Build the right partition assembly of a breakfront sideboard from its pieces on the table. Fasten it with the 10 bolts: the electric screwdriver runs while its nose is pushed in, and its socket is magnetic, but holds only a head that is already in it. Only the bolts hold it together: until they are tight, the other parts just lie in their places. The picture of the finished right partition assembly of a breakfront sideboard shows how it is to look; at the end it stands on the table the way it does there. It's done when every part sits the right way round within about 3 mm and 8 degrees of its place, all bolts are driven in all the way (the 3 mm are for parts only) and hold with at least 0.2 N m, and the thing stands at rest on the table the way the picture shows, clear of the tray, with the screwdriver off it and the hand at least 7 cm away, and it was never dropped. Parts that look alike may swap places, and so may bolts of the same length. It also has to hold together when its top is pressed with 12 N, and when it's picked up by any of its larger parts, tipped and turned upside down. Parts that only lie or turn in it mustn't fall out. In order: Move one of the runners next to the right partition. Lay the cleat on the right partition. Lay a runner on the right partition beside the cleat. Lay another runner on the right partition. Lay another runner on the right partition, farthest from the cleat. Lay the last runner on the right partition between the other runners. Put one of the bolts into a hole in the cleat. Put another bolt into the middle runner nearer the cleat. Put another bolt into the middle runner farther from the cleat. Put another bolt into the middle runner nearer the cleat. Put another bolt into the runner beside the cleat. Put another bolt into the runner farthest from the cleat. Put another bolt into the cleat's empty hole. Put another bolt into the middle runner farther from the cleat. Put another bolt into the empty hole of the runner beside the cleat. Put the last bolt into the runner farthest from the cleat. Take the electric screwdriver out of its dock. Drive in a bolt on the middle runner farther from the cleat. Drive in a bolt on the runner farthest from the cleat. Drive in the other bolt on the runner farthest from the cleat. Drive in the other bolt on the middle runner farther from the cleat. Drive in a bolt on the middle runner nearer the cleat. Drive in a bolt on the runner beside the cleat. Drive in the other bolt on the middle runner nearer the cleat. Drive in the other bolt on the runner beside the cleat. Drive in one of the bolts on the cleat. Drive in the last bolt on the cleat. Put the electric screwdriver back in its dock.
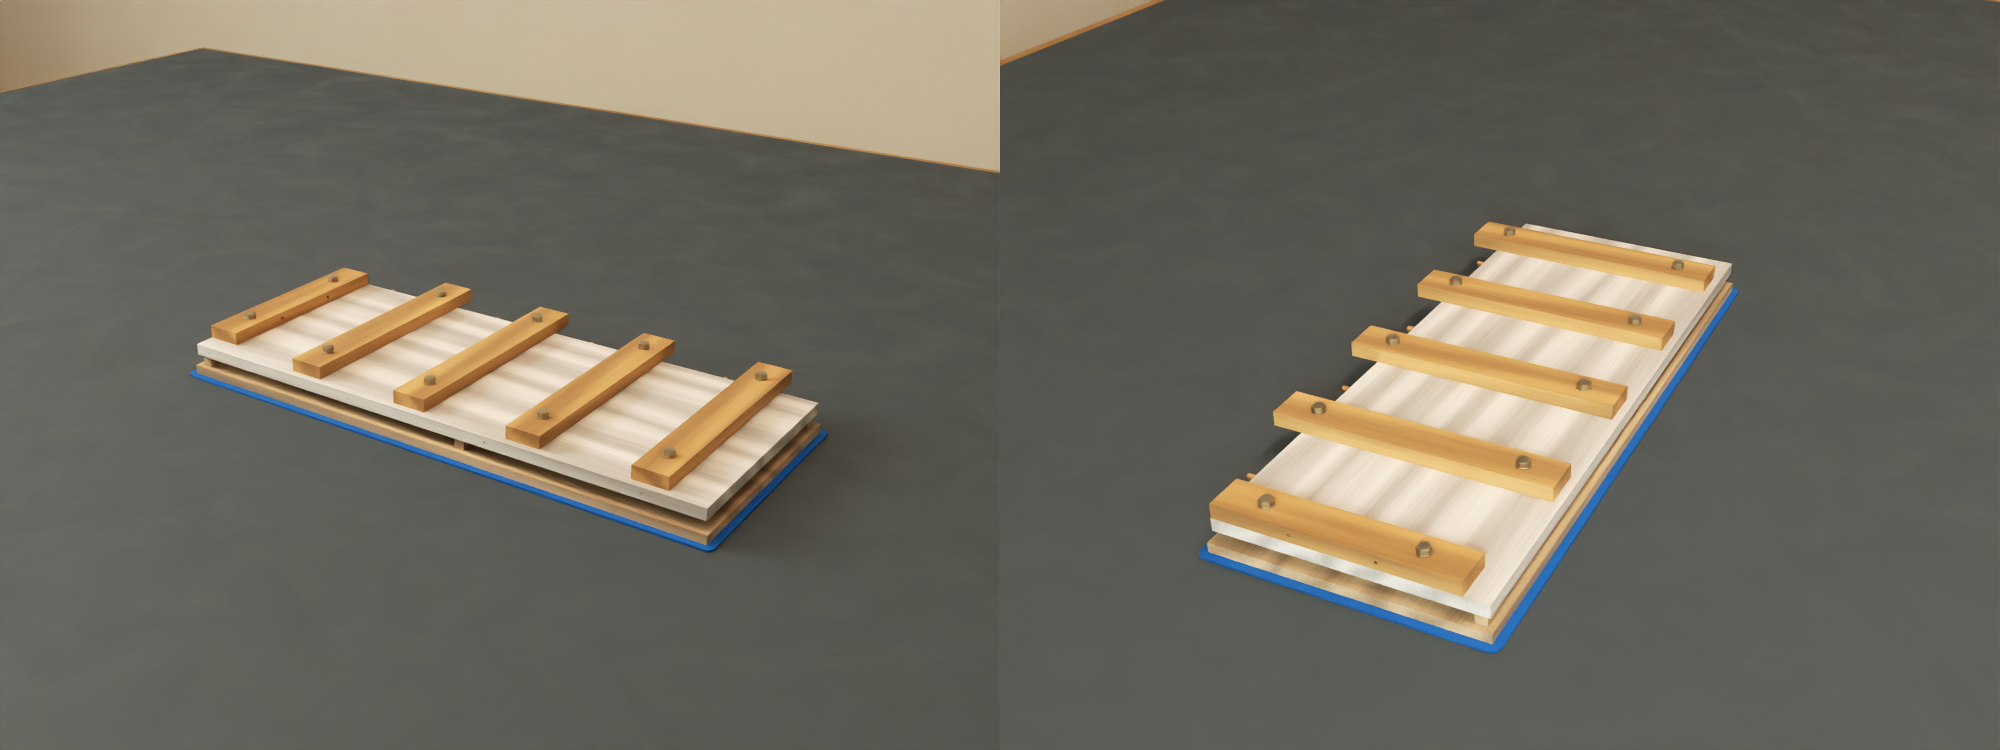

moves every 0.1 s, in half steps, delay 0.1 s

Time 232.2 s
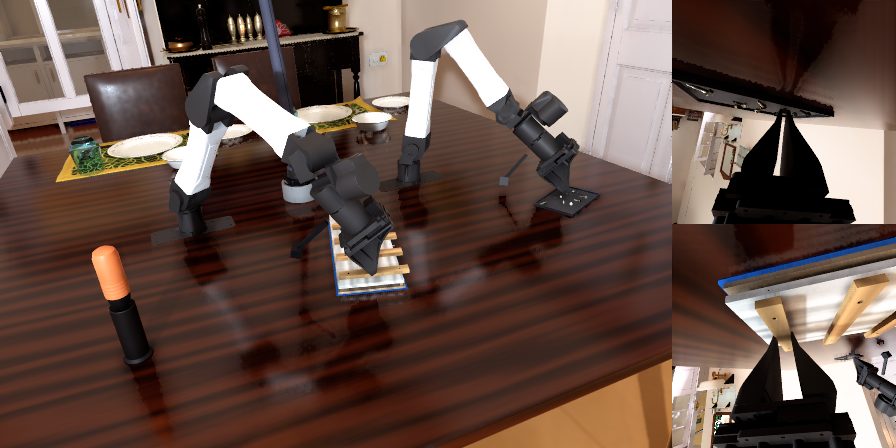C528 R508630450559581506490499600032 L633636533566568469545497589006

hold
R496496499 L495514506
R500478503499500499500 L499492501503500500500
R503456503498498496500 L503466497503500497500
R497436500501504496500 L495446493499500499500
R488424495507512495500 L483438483496498502500
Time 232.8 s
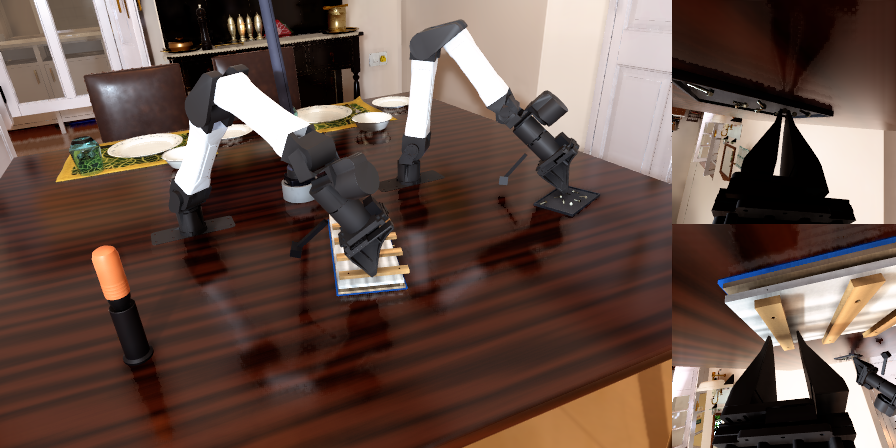C528 R508629450558581507490498600032 L632634533565569470545496589006

R473440500520522499500 L454456470492500512500
R456464504530532502500 L422480461490502523500
R447482509539540505500 L403494459491500532500
R443486513543544506513 L395494458492498533500
